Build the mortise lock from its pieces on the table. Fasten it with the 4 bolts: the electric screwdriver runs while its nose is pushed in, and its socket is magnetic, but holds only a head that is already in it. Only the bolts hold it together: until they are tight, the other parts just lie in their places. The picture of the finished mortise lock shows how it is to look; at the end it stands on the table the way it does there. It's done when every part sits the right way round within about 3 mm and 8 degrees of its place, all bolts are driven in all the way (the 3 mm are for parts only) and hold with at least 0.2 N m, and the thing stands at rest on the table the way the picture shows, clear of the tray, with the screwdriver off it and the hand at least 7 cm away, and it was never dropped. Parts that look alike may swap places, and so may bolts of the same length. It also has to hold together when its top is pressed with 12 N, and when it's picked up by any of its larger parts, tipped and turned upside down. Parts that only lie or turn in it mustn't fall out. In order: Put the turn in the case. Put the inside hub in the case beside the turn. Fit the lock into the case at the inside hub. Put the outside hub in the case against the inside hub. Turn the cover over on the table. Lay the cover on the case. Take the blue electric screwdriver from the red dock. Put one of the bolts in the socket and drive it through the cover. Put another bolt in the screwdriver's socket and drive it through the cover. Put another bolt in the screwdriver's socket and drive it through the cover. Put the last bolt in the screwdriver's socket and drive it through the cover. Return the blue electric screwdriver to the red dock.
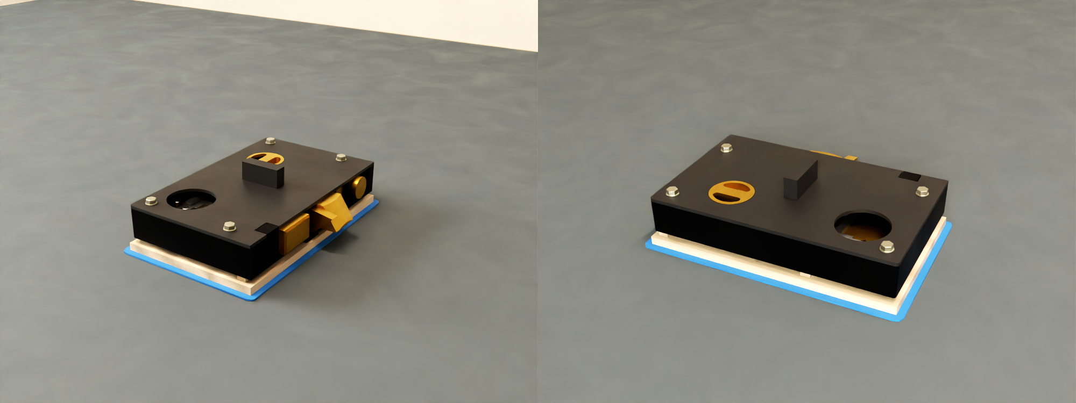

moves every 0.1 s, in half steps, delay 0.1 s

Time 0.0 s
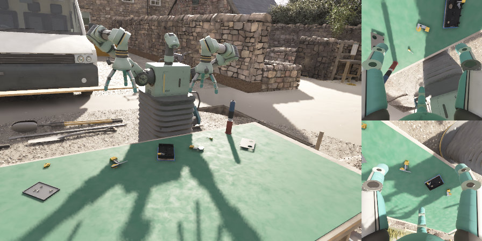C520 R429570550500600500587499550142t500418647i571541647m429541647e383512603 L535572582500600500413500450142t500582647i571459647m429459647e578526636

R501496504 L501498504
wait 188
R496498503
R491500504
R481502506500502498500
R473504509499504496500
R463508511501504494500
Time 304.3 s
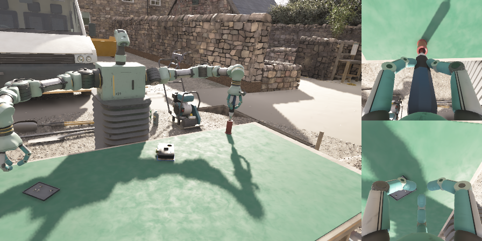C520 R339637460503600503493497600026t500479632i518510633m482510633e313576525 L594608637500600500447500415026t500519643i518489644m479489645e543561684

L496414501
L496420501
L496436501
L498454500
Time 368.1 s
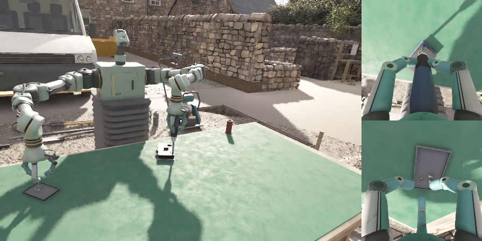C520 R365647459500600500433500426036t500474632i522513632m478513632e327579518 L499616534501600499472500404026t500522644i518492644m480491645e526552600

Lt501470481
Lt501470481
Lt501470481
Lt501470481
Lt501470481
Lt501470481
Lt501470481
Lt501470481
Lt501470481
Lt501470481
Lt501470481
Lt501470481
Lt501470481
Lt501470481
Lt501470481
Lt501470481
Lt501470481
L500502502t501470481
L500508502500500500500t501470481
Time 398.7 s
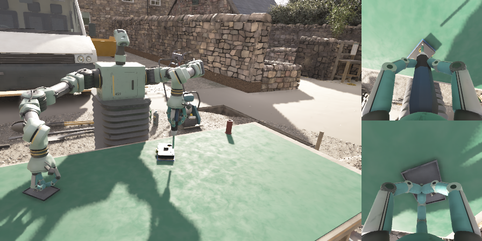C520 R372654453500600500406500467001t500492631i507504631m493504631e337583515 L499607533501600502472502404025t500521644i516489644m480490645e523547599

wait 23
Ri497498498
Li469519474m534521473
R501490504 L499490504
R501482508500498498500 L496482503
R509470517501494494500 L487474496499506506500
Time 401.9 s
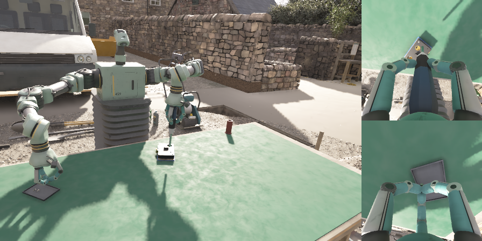C520 R376648459510600500410509458001t500492631i507504631m493504631e328581518 L493603530492600501464498407026t500521644i515489644m480491645e520547596

R570472591492454449500 L402496445486540545500
R575484596488452445500 L398500442482540546500
R577494597485452444500 L398504442480540546500
R577504597481454443500 L398514444476538547500i470521474
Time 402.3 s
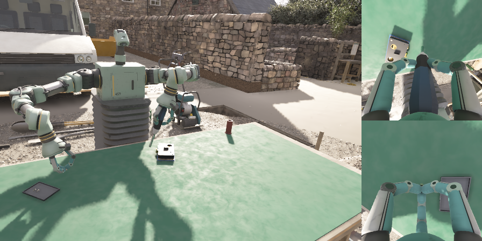C520 R389644474539592502431531435000t500492631i507504631m493504631e315585525 L475603519466594498446479418025t500521644i515489644m480490645e514555587

R577510595479456441500t500503498 L400522444474536546500
R573520594475460442500 L405534447474532544500
R570528589474464446500t500502499 L412540452475528539500
R557530575475472456500 L424542463478522533500
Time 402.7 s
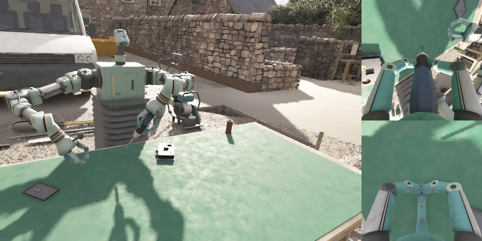C520 R403646490567574505463539416000t500492631i507504631m493504631e308592531 L457607509442581495439453436025t500521644i516489644m480490645e506568580

R546524559481480465500 L436538473482516524500
R529514535488488478500 L455530486488508514500
R516506521493494487500 L466522494493504507500
L478514502
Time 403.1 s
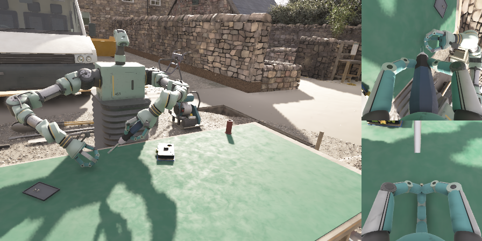C520 R410650499579561506480535409000t500492631i507504631m493504631e306598534 L446614503431572494441439447025t500521644i516489644m480490645e501577576

L484510503
hold
L497500505
hold
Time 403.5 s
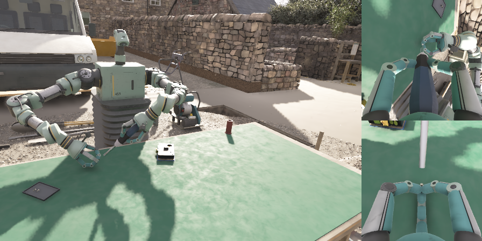C520 R411650500580560506481535408000t500492631i507504631m493504631e306598534 L443617503430571494442438448025t500521644i516489644m480490645e500578576

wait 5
L501496504
hold
hold
hold
hold
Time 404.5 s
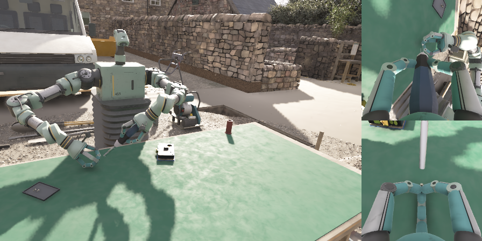C520 R411650500580560506481535408000t500492631i507504631m493504631e306598534 L443617503430571494442438448025t500521644i516489644m480490645e500578576

hold
hold
hold
hold
hold
Lm534522473
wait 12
L496498503
L490504502
L482508501
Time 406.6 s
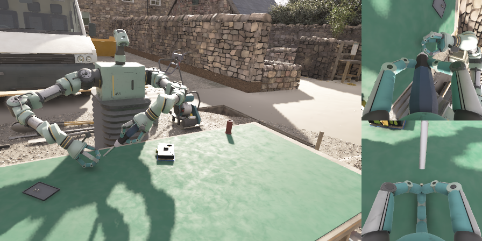C520 R411650500580560506481535408000t500492631i507504631m493504631e306598534 L442617503430571493442438448025t500521644i516489644m480490645e500578576

L480510500
L482508501i470522474
L488504502500500502500
L493502503m533522473
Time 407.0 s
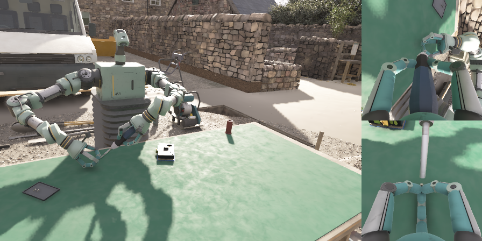C520 R410650500580560506481535408000t500492631i507504631m493504631e306598534 L439620502430571494442438448025t500521644i516489644m480490645e498580575

L495500505
L495500505500500500500
L495500505
L496500503
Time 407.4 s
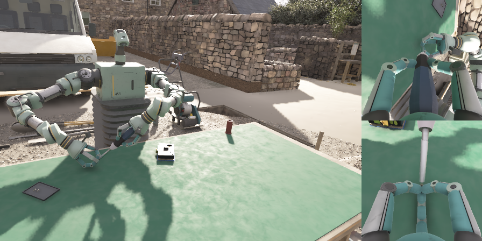C520 R411650500580560506481535408000t500492631i507504631m493504631e306598534 L438620502430571494442438447025t500521644i516489644m480490645e497581575

L496500503
L497500505
R501496504 L495500505
L495500505
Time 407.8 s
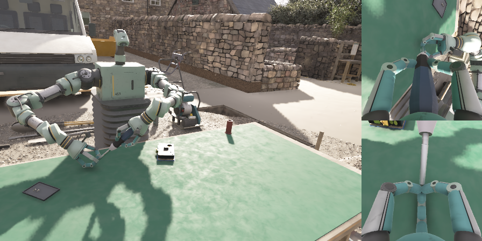C520 R411650500580560506481535408000t500492631i507504631m493504631e306598534 L437621502430571494442438447025t500521644i516489644m480490645e497581574

L494500503
L493502503
L491504504
L491506504
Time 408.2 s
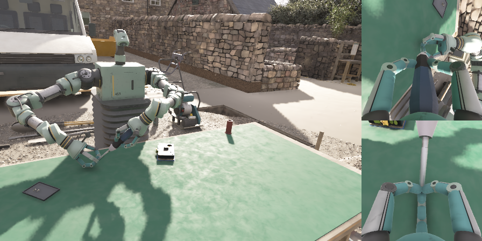C520 R410650500580560506481535408000t500492631i507504631m493504631e306598534 L437622502430571494442438447025t500521644i516489644m480490645e496582574

L489506504
Ri497498498 L487508505
L487508505
L487508505
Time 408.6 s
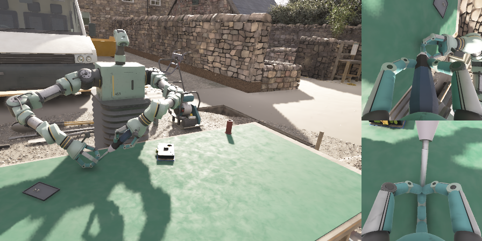C520 R410650500580560506481535408000t500492631i505506631m493504631e306598535 L435624501430571494442438447025t500521644i516489644m480490645e495582574

hold
hold
hold
hold
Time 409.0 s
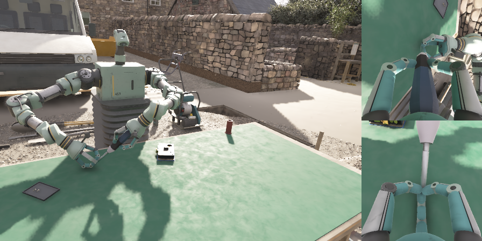C520 R410651500580560506481535408000t500492631i505507631m492504631e306598535 L435624501430571493442438447025t500521644i516489644m480490645e495583574

hold
hold
hold
hold
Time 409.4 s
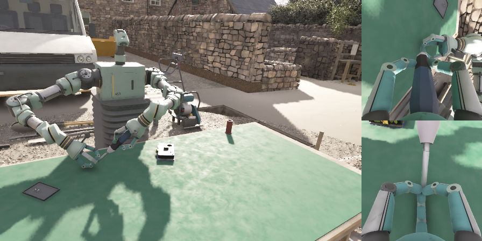C520 R410651500580560506481535408000t500492631i504507631m492503631e306598535 L435624501430571493442438447025t500521644i515489644m480490645e495583574

L495498507
L500494508i471522474
L503490507t500472484
L508486509
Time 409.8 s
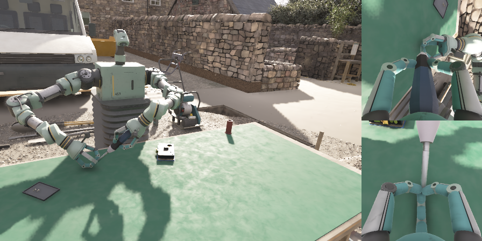C520 R410650500580560506481535408000t500492631i505506631m492503631e306598535 L436623501430571493442438447025t500521644i515488644m480490645e495582574

L509484506
L511482506
L511482506
L515480505
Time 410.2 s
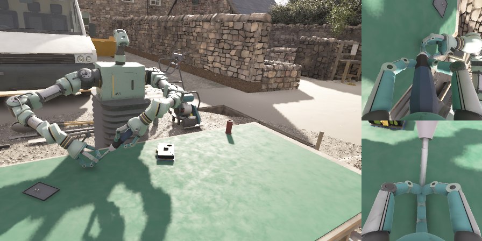C520 R411650500580560506481535408000t500492631i505504630m493503631e306598534 L437622502430571494442438447025t500521644i515489644m480490645e496581574

Ri498498499 L522474506t500472483
L526468507
R500498502t500502499m504498498 L528468507
Rt500503499i497498498 L526472507
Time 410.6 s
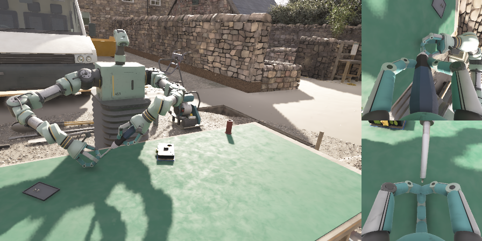C520 R411650500580560506481535408000t500492631i505503631m493503631e306598534 L441618502430571494442438447025t500521644i515489644m480490645e498579575

R501496504t500504498i496497497m505498497 L497500505i471523475
Ri495497497m506497497
Rm506497496
hold
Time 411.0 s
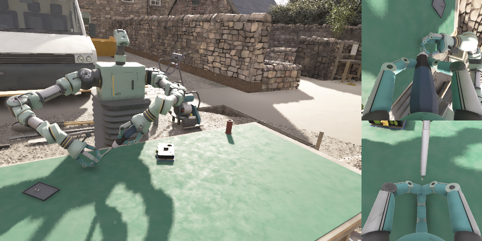C520 R411650500580560506481535408000t500493631i505503631m494503631e306598534 L440618502430571494442438447025t500521644i516489644m480490645e498579575

Rt500504497i495497496 Lm533521474
hold
L505490505
L513482506
